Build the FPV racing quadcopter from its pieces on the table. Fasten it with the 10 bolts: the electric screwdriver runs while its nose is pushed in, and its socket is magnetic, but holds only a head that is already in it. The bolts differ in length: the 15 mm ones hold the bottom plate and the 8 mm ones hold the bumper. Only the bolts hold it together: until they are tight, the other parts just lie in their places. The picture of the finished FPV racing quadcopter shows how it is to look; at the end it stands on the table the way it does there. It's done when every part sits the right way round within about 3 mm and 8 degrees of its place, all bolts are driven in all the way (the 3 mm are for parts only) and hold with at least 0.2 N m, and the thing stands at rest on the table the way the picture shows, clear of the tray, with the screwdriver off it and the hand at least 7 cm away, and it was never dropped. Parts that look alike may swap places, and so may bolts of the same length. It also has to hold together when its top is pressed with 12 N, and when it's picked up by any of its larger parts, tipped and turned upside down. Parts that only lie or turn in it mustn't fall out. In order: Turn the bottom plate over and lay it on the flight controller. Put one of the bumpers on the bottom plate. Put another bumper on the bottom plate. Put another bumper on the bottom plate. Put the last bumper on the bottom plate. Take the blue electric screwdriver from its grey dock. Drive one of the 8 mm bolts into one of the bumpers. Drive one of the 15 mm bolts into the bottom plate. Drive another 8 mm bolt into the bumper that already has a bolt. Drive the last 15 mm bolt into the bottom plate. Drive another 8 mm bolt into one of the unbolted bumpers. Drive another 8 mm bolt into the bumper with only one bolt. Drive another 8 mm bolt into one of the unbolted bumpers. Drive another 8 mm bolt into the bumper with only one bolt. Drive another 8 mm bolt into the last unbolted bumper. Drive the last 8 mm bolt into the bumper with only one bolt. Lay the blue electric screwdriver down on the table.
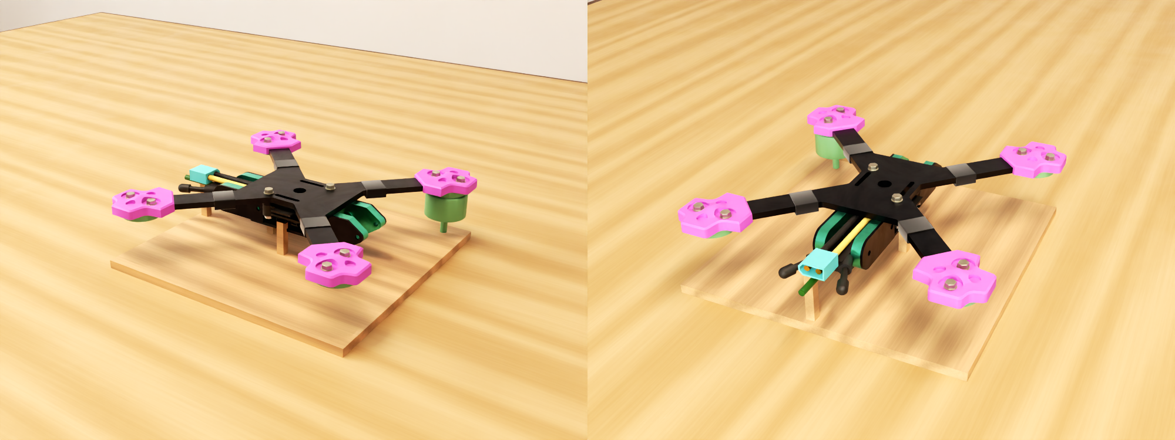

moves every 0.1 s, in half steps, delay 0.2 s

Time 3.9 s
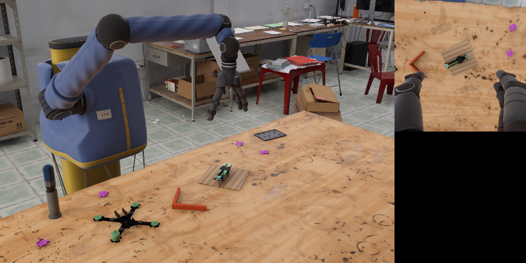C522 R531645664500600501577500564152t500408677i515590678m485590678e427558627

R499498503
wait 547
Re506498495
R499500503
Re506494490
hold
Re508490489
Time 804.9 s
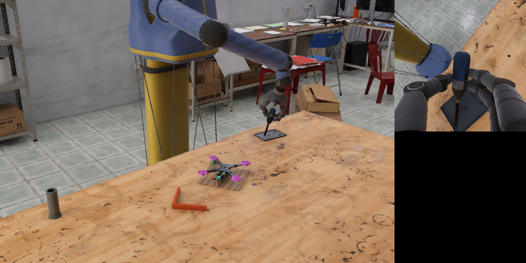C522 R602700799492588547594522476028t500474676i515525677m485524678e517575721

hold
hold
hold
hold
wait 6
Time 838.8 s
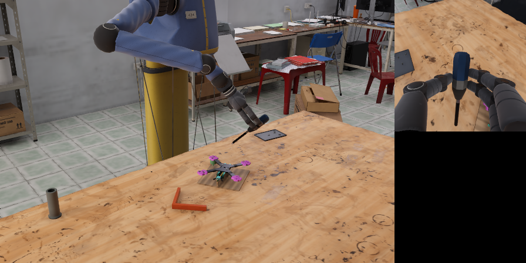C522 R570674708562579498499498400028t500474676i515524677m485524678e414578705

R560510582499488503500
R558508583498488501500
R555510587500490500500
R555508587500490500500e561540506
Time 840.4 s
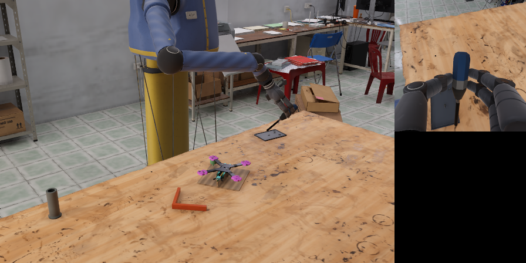C522 R620685776557581516530498405028t500474676i515524677m485524678e477603712

R531516554500494500500
R517514536
R503516516i500481493
R497514504499500498500
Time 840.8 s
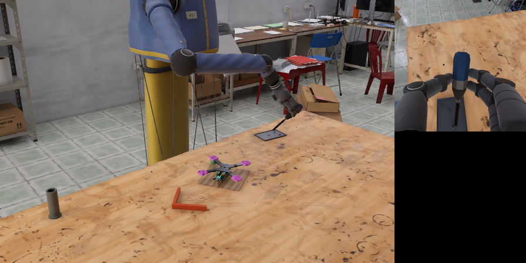C522 R628690789555581520536498407028t500474676i515524677m485524678e487608717

R496506500
hold
hold
hold
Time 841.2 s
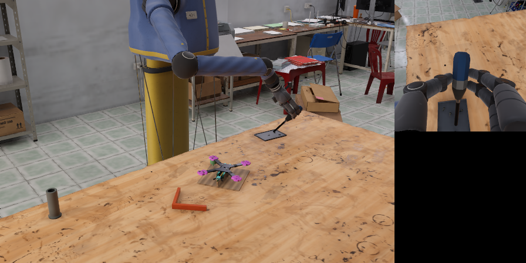C522 R628693789556581520536498407028t500474676i515524677m485524678e486609717

hold
hold
hold
hold
hold
hold
hold
hold
hold
hold
hold
hold
hold
hold
hold
hold
Rm500481493
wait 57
R496498502
R493500499499500503500
R490502498
R492504497e495496498
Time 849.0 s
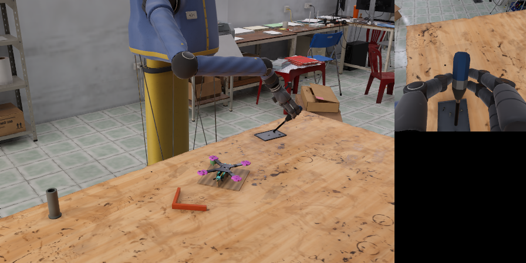C522 R627693789556581520536498407028t500474676i515524677m485524678e485609717

R490506498
R489506496
R488506499
R490502498
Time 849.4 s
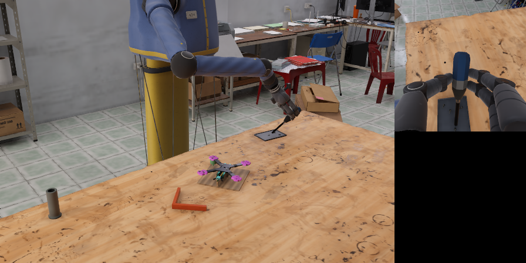C522 R626695788555581519536498407028t500474676i515524677m485524678e484609717

R491498500
R491496500
R494496501
R494498501
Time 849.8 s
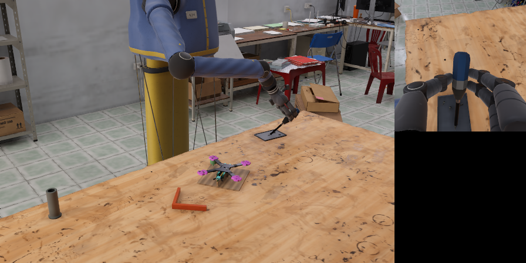C522 R624696787555581519536498407028t500474676i515524677m485524678e482610716

R496500502
R497502504
hold
R499498503
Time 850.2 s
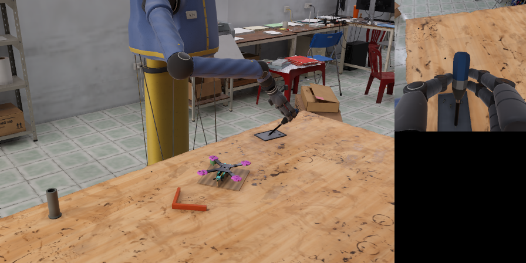C522 R623696787555581519536498407028t500474676i515524677m485524678e481610716

hold
hold
hold
hold
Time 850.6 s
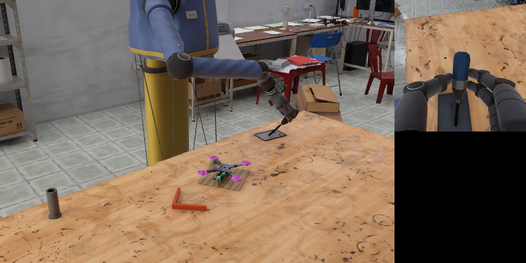C522 R622697787555581519536498407028t500474676i515524677m485524678e481610716

R494498501
R488498499499500503500
R482498495
R480498494e485492492
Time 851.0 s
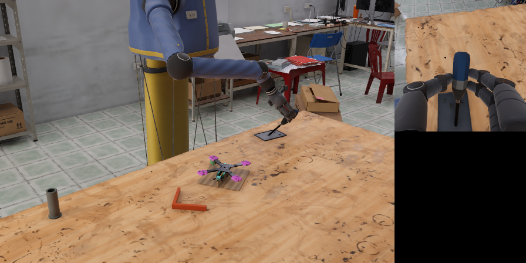C522 R621697787554582519536498407028t500474676i515524677m485524678e480610716

R475500494499500503500
R474498492
R476496492499500503500
R477498493
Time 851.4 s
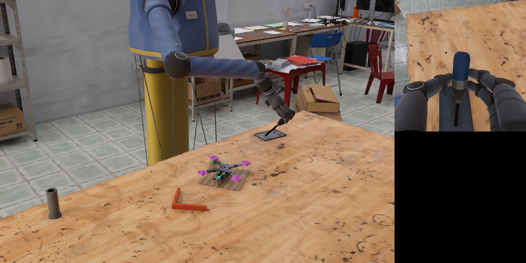C522 R616698785553583519536498407028t500474676i515524677m485524678e477609714

R483498497
R486498498499500503500
R490496498
R495496498
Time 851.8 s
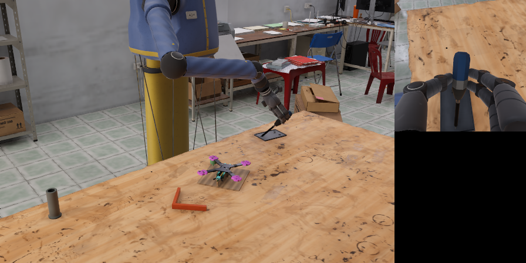C522 R612698784552583519536498407028t500474676i515524677m485524678e474608714

R498498501
R502500504497500504500
R504504505496500506500
R506506504495500509500
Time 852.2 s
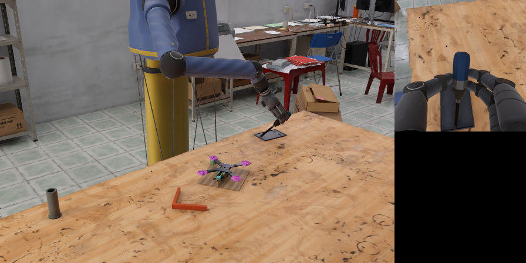C522 R612698783551584518536498407028t500474676i515524677m485524678e474608714

R506508504496500511500
R505508506495500513500e535514517
R505508506495500513500e527532523
R504508505496500511500e520538524
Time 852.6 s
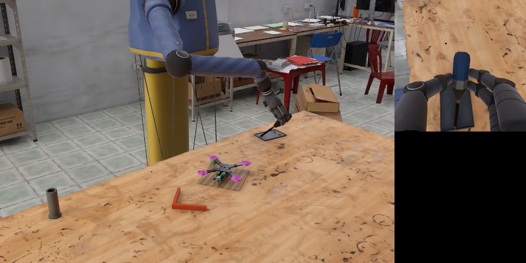C522 R613701783545588516536499407028t500474676i515524677m485524678e481608715

R506500504i500481494
R509492505e509516509
R510486506e507514510
R509484509e506518513
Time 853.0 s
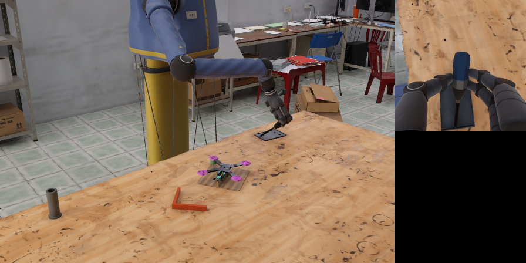C522 R614702784540590515536499407028t500474676i515524678m485524678e484614719

R513482514e510522515
R516482519e512530521
R517484521e514534524
R513488523e513532523
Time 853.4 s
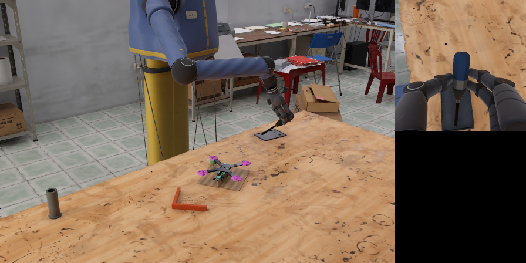C522 R617699786540590515536499407028t500474676i515524678m485524678e486619722

R507494514
hold
hold
hold
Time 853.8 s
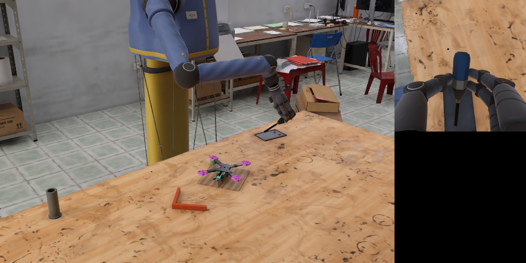C522 R619698789540590514536499407028t500474676i515524678m485524678e488623725

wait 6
Ri500481493
hold
hold
hold
hold
